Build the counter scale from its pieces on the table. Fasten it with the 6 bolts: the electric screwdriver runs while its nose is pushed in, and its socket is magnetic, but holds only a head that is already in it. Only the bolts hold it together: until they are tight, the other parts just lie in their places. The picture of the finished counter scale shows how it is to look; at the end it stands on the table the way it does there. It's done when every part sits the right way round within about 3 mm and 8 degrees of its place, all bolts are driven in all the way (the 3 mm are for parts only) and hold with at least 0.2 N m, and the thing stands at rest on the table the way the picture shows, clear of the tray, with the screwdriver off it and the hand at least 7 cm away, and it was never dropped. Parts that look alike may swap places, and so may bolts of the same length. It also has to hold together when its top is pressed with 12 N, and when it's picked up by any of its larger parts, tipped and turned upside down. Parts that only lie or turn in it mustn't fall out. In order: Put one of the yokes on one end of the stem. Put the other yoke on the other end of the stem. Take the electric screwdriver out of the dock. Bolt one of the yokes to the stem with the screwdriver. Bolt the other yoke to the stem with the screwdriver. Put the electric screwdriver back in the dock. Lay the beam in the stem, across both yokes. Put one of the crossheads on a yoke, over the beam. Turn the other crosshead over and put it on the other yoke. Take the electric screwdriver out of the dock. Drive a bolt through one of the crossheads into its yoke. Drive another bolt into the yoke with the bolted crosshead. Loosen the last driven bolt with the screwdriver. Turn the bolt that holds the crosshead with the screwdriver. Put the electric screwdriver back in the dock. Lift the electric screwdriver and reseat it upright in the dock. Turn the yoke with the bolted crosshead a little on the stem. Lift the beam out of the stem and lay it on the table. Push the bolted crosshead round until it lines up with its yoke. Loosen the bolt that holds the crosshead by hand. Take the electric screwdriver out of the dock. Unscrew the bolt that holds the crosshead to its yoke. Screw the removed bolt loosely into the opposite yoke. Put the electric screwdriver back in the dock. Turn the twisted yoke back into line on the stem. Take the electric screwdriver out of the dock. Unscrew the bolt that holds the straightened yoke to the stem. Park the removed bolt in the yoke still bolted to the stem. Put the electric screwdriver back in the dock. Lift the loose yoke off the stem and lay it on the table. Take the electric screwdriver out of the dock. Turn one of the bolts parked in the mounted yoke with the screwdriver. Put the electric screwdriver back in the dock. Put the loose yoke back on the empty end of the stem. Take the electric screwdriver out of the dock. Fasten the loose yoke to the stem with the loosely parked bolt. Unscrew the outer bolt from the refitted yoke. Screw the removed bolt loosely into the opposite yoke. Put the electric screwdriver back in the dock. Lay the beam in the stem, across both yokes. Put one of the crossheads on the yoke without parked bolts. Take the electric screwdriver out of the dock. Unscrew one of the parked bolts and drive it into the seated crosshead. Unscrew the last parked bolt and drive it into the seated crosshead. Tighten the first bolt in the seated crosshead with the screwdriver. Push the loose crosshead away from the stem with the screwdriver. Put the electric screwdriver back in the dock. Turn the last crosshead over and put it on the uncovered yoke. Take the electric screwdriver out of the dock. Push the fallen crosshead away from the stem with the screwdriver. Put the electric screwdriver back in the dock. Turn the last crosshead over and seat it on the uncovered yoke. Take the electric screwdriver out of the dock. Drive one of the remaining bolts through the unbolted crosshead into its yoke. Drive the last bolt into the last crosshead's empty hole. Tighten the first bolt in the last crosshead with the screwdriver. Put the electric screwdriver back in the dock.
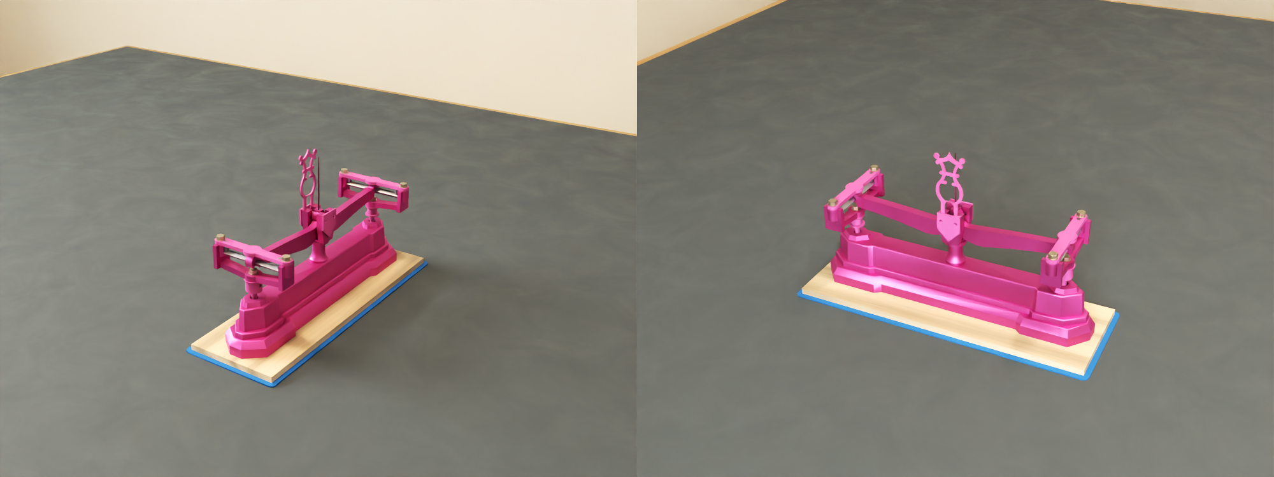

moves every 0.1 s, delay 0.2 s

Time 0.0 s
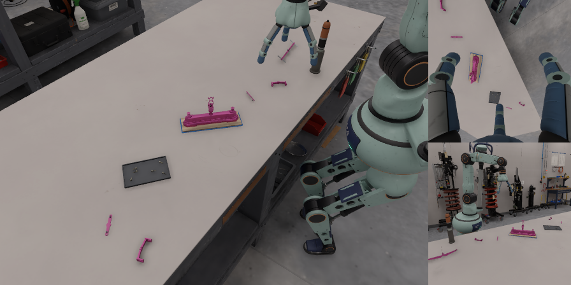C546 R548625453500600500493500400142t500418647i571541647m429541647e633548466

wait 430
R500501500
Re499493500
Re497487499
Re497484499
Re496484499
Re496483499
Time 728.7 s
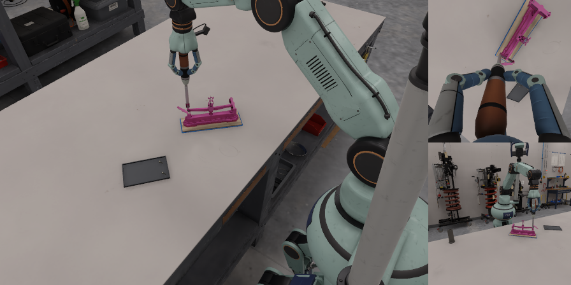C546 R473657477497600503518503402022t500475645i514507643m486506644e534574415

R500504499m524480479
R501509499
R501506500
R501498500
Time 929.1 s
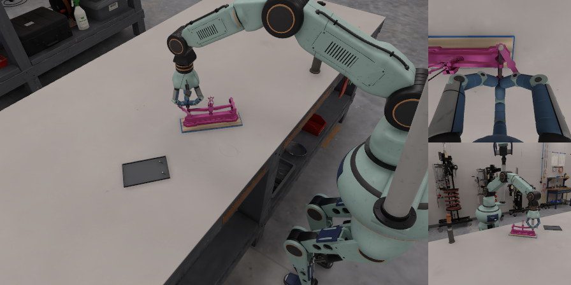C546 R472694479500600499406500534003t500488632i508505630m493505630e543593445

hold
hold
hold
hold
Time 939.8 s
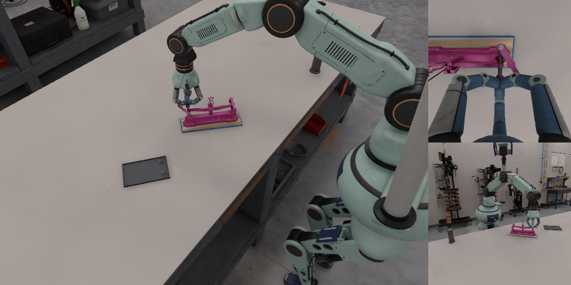C546 R473694479500600499406500534000t500492631i506503630m494503630e543593445

hold
Rt500504498i496498497m505497497
R499500500t500499500i500501500m499500500
Rt500495501i505503502m495503502
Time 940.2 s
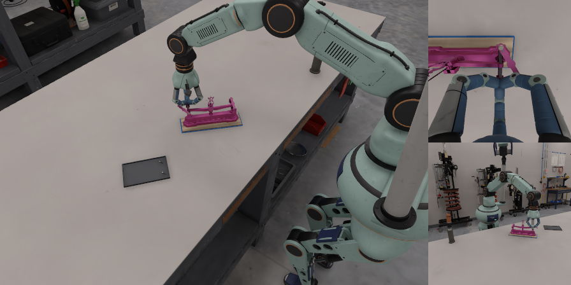C546 R473694479500600499406500534000t500492631i506503630m494503630e543593445

Rt500494501i505503502m494503502
Rt500497501i503502502m497502502
hold
hold
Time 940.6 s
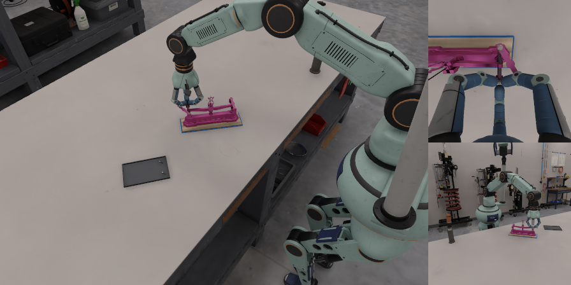C546 R472694479500600499406500534009t500487632i511506632m489506632e543593445

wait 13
R501501500
hold
R500501500
R499502500
hold
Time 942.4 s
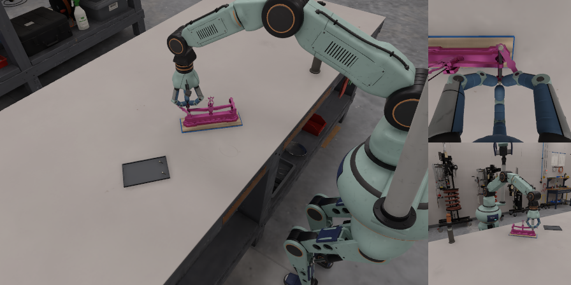C546 R472694479500600499406500534009t500487632i511506633m489506632e543593445

R500502500
R500500500
hold
hold
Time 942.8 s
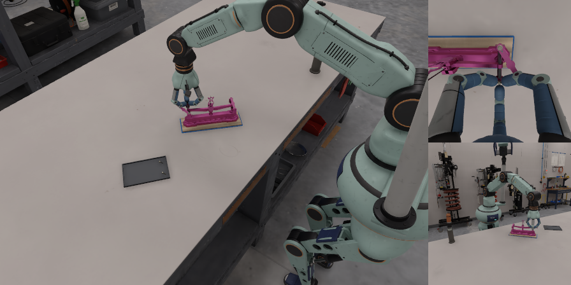C546 R472695479500600499406500534009t500487632i511506632m489506632e543593445

hold
hold
hold
hold
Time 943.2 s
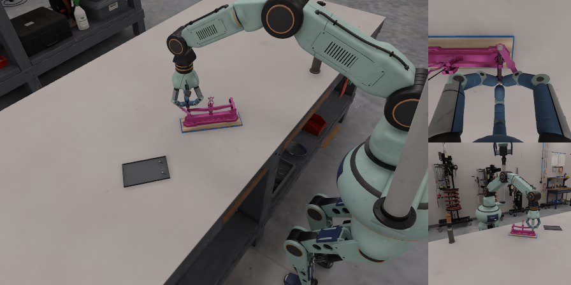C546 R472694479500600499406500534009t500487632i511506633m489506632e542593445

hold
hold
hold
hold
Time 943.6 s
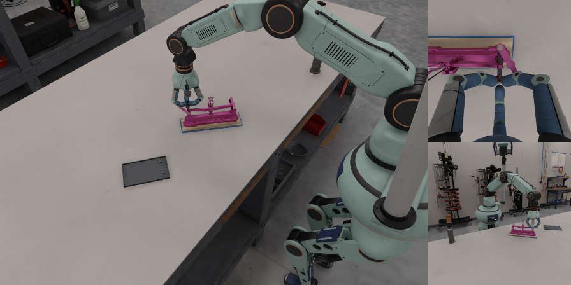C546 R472694479500600499406500534009t500487632i511506633m489506632e542593445

hold
hold
hold
hold
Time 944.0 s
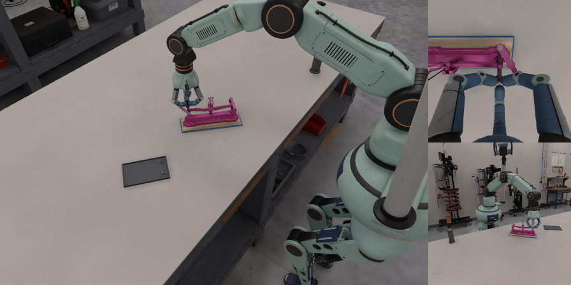C546 R472694479500600499406500534009t500487632i511506633m489506632e542593445

hold
hold
hold
hold
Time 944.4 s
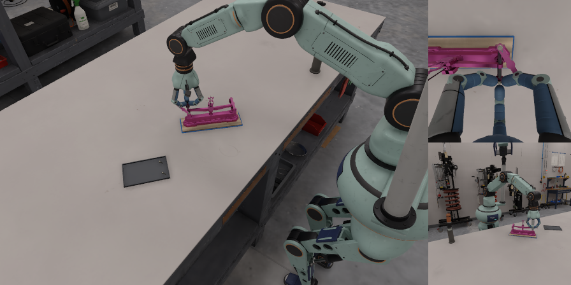C546 R472694479500600499406500534009t500487632i511506633m489506632e542593445

hold
hold
hold
hold
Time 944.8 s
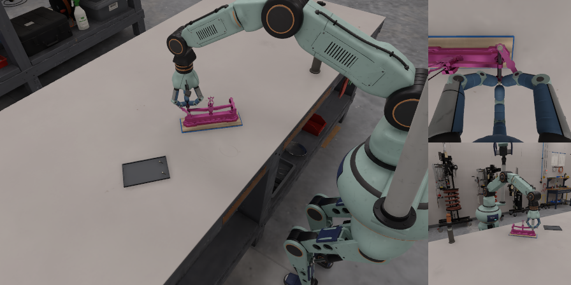C546 R472694479500600499406500534009t500487632i511506633m489506632e542593445

hold
hold
hold
hold
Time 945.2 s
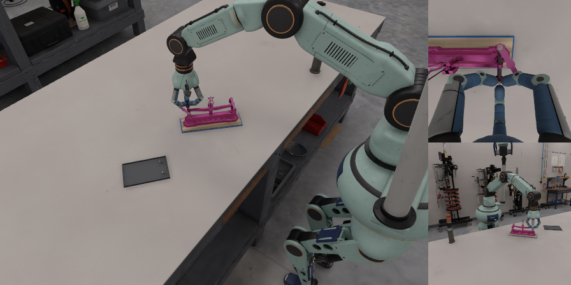C546 R472694479500600499406500534009t500487632i511506633m489506632e542593445

hold
hold
hold
hold
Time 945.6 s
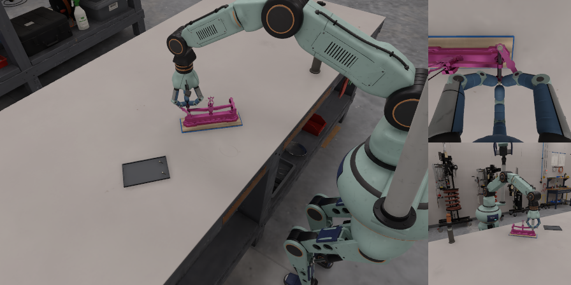C546 R472694479500600499406500534009t500487632i511506633m489506632e542593445

hold
hold
hold
hold
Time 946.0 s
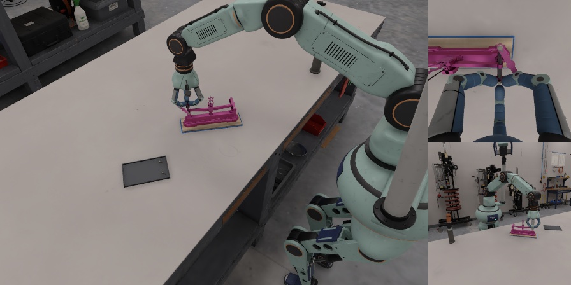C546 R472694479500600499406500534009t500487632i511506633m489506632e542593445

hold
hold
hold
hold
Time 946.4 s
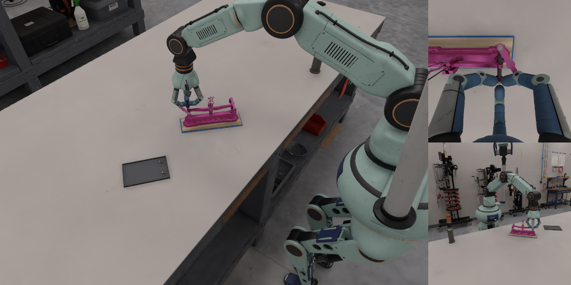C546 R472694479500600499406500534009t500487632i511506633m489506632e542593445

hold
hold
hold
Ri501500500
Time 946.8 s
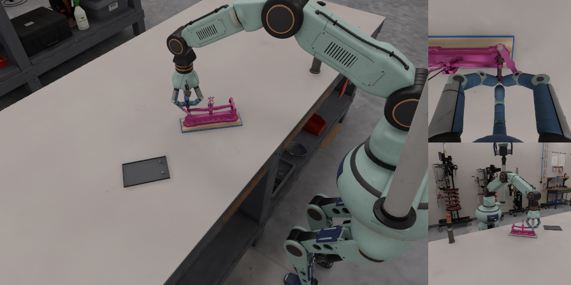C546 R472694479500600499406500534009t500487632i511506633m489506632e542593445

R500499500
hold
hold
hold
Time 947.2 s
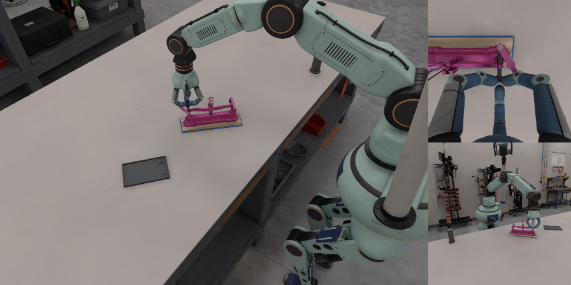C546 R472694479500600499406500534009t500487633i511506632m489506632e543593445

Ri499500500
hold
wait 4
Rt500501500i499499500m501500500
Rt500502499i498499499m502499499
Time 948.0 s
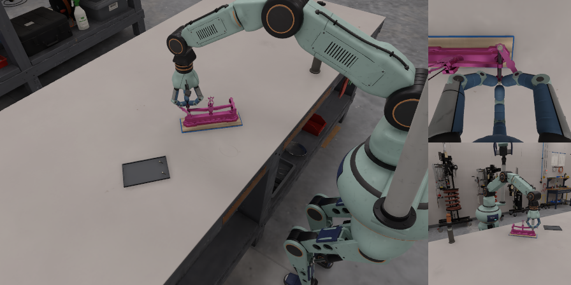C546 R472694479500600499406500534009t500487633i511506632m489506632e543593445

Ri497498498m503498498
Rt500502499
hold
hold
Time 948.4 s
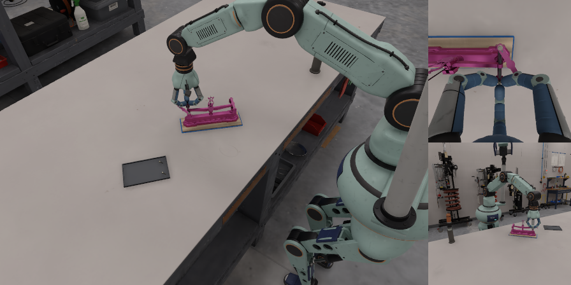C546 R472694479500600499406500534006t500488633i510506632m492505631e543593445

hold
hold
hold
hold
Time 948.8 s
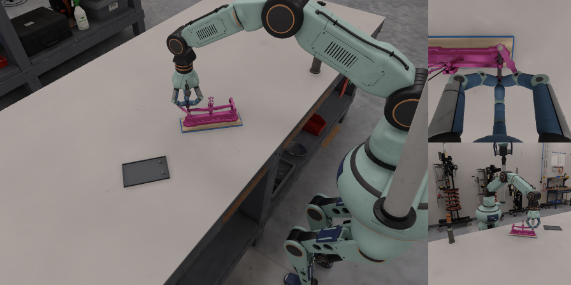C546 R472694479500600499406500534006t500488633i510506632m492504631e543593445

hold
hold
hold
hold
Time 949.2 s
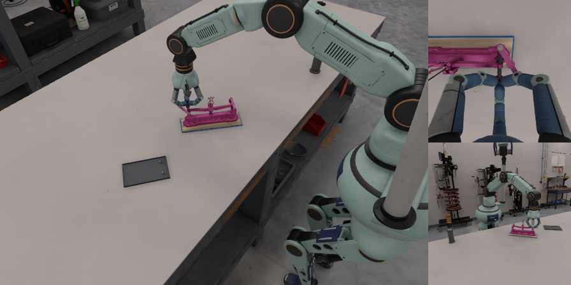C546 R472694479500600499406500534006t500488633i510506632m492504631e543593445

hold
hold
hold
hold
